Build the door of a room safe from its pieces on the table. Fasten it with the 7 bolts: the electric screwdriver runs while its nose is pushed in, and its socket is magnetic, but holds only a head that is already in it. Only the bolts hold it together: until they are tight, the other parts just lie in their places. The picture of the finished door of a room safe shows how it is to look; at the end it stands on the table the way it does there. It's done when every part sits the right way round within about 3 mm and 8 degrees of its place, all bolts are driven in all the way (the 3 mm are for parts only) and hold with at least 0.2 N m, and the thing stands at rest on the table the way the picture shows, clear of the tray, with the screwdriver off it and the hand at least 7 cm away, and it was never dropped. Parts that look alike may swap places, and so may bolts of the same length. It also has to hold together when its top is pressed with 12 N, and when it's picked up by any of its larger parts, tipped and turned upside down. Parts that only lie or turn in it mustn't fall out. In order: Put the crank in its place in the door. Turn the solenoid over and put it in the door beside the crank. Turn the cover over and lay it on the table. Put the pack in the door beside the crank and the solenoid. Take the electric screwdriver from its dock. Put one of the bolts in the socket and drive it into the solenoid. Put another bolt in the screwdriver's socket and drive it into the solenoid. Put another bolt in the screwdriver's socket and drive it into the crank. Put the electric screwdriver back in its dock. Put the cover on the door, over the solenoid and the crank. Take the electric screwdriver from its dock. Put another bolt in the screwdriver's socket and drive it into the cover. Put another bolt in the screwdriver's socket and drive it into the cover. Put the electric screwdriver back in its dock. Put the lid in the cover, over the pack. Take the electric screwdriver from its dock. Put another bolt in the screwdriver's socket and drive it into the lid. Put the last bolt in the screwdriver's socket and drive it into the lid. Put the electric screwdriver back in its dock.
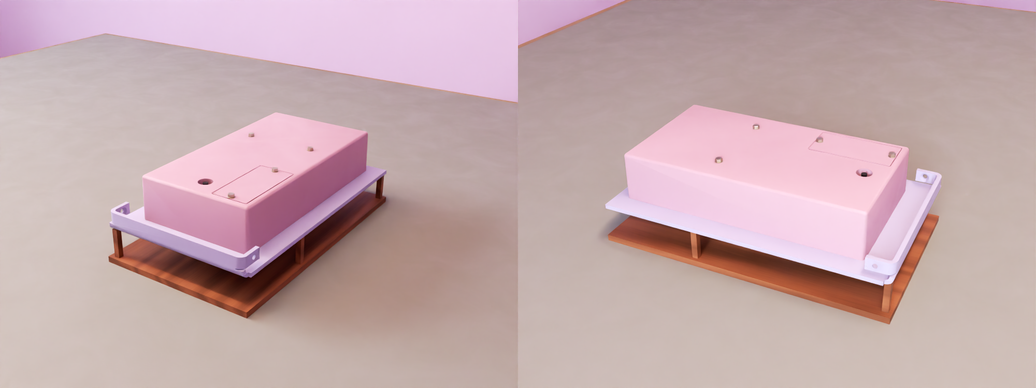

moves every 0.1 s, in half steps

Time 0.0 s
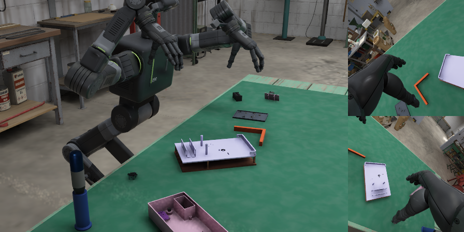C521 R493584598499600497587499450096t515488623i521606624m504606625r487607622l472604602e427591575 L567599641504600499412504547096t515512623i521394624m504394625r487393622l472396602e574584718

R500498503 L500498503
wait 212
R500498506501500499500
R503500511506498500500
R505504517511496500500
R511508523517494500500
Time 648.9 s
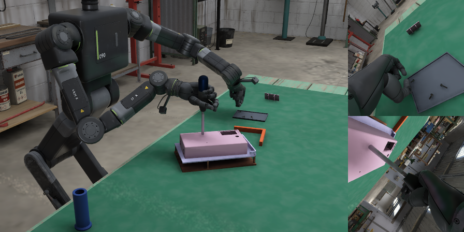C521 R531623594552510415584514553000t516547622i523558624m506553624r490537575l478536573e425641589 L575666716504599512464513408002t518465606i518440608m507457574r490460566l479461559e516601747

R497506500497500500500t500510496i499496499m499494497
R496512501496500501500
R494512500494500503500
R496508498
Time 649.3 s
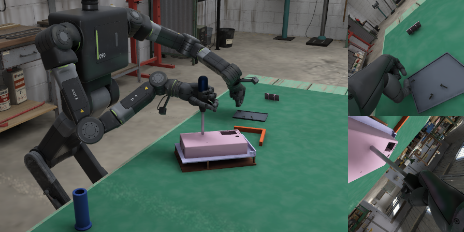C521 R531624594552509415584514552000t516548622i523558624m506553624r490537575l477536573e425641589 L575666716504599512464513407002t518465606i518440608m507457574r490460566l479461559e516601747

hold
hold
R497506497
hold
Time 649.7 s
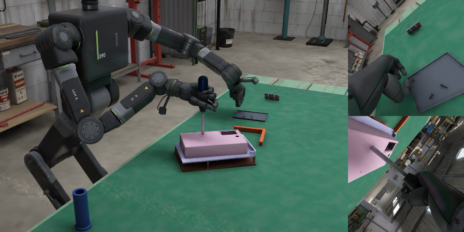C521 R531624594552509415584515552000t516548622i523558624m506552624r490537575l477536573e425641589 L575666716504599512464513407002t518465606i518440608m507457574r490460566l479461559e516601747

hold
hold
hold
hold
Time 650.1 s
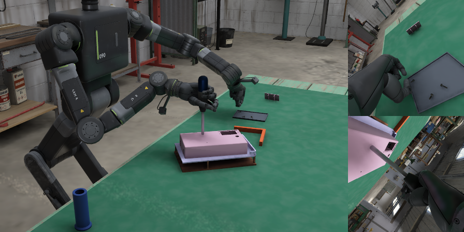C521 R531624594551509415584515552000t516548622i523558624m506552624r490537575l477536573e425641589 L575666716504599512464513408002t518465606i518440608m507457574r490460566l479461559e516601747

hold
Re491506514
hold
R497508500
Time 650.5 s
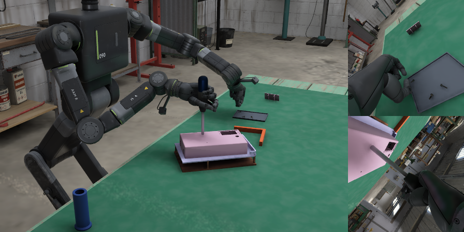C521 R531624594551509415584515552000t516548622i523558624m506552624r490537575l478536573e424642591 L575666716504599512464513407002t518465606i518440608m507457574r490460566l479461559e516601746

hold
hold
hold
R497510497
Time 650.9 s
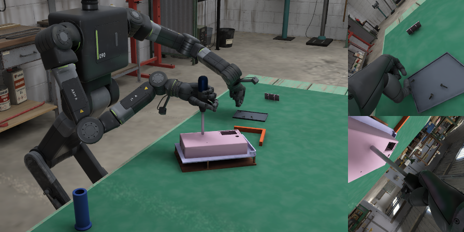C521 R531624594552509415584515552000t516548622i523558624m506552624r490537575l477536573e424642592 L575666716504599512464513408002t518465606i518440608m507457574r490460566l479461559e516601746

hold
R497508497
hold
hold
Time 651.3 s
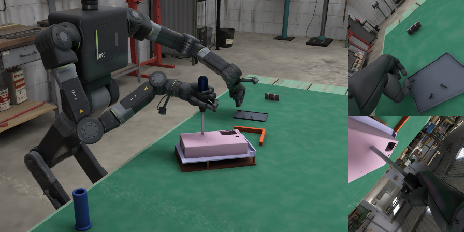C521 R531624594552509415584515552000t516548622i523558624m506552624r490537575l477536573e424642591 L575666716504599512464513408002t518465606i518440608m507457574r490460566l479461559e516601746

hold
R497508500
hold
hold
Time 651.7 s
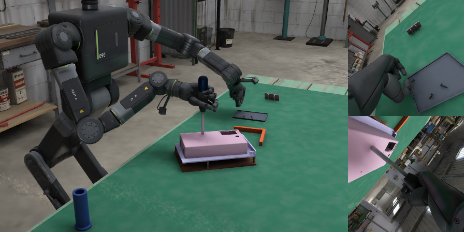C521 R531624594552509415584515552000t516548622i523558624m506552624r490537575l477536573e424642591 L575666716504599512464513408002t518465606i518440608m507457574r490460566l479461559e516601746

hold
hold
hold
Re490510515
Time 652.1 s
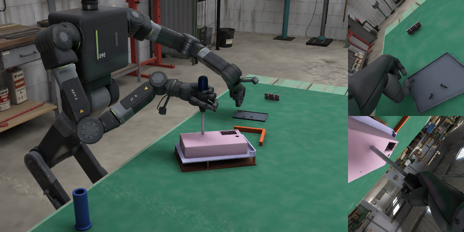C521 R531624594552509415584515552000t516548622i523558624m506552624r490537575l477536573e424642591 L575666716504599512464513408002t518465606i518440608m507457574r490460566l479461559e516601746

hold
hold
hold
hold
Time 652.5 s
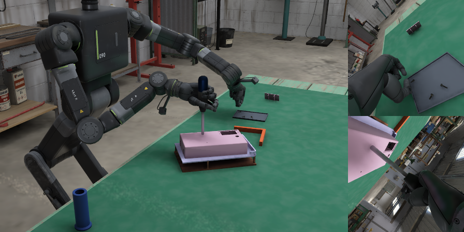C521 R531624594552509415584515552000t516548622i523558624m506552624r490537575l477536573e424642593 L575666716504599512464513407002t518465606i518440608m507457574r490460566l479461559e516601746

hold
hold
hold
hold
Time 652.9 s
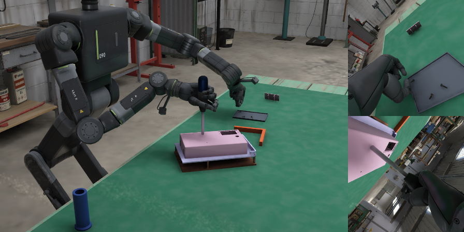C521 R531624594552509415584515552000t516548622i523558624m506552624r490537575l477536573e424642593 L575666716504599512464513407002t518465606i518440608m507457574r490460566l479461559e516601746

hold
R496510498
hold
hold
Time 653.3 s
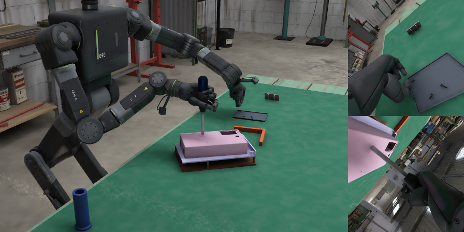C521 R531624594552509415584514552000t516548622i523558624m506552624r490537575l477536573e424643593 L575666716504599512464513407002t518465606i518440608m507457574r490460566l479461559e516601746

R499508499
hold
hold
hold
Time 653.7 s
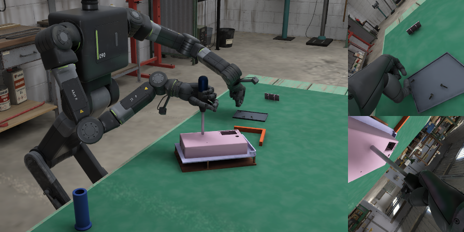C521 R531624594552509415584515552000t516548622i523558624m506552624r490537575l477536573e424642593 L575666716504599512464513408002t518465606i518440608m507457574r490460566l479461559e516601746

hold
hold
hold
hold
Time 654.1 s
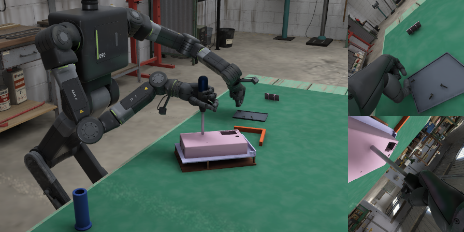C521 R531624594552509415584515552000t516548622i523558624m506552624r490537575l477536573e424642593 L575666716504599512464513408002t518465606i518440608m507457574r490460566l479461559e516601746

hold
hold
Re488512528
hold
